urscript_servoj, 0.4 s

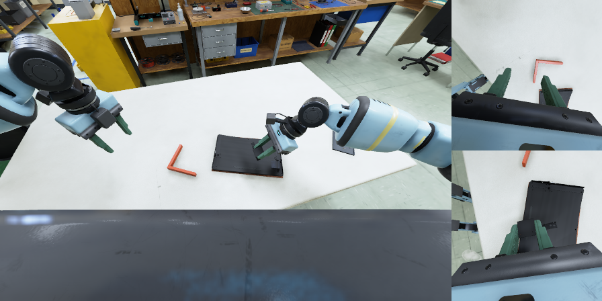R joints 93 48 -87 107 99 -58 126, 452 -123 912, -5 54 -84, 97 23 9, 31. L joints 103 64 -75 119 91 -99 121, 419 308 1024, 0 0 -100, 92 -40 0, 60. Torso joints 459. Base. Head 0 56. Camera 152 0 1363, 56 0 -83, 0 -100 0
servoj([1.6276, 0.8437, -1.5255, 1.8597, 1.7226, -1.0146, 2.2023]) # right
rq_move(183) # right
servoj([1.7961, 1.1141, -1.3072, 2.0740, 1.5960, -1.7294, 2.1201]) # left
rq_move(117) # left
set_torso([0.459])
set_base([0.000, 0.000, 0.0000])
set_head([-0.0015, 0.9779])

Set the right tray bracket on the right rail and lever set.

servoj([1.4032, 0.7373, -1.5092, 1.7614, 1.7346, -0.6443, 2.2834]) # right
rq_move(206) # right
servoj([1.7949, 1.1141, -1.3079, 2.0732, 1.5955, -1.7283, 2.1192]) # left
set_base([0.000, 0.000, -0.0001])
